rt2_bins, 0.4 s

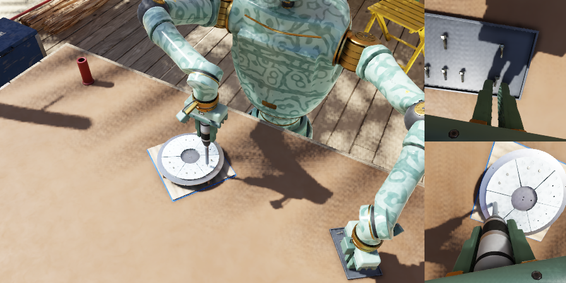R 537 -45 186, 0 1 -100, 1 -100 -1, 33. L 608 444 23, 0 0 -100, 84 55 0, 9. Base. Camera 1157 340 976, -57 -34 -75, -51 86 0

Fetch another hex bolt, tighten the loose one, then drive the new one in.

0 128 128 128 128 128 128 203 128 128 122 128 129 129 233 128 128 128
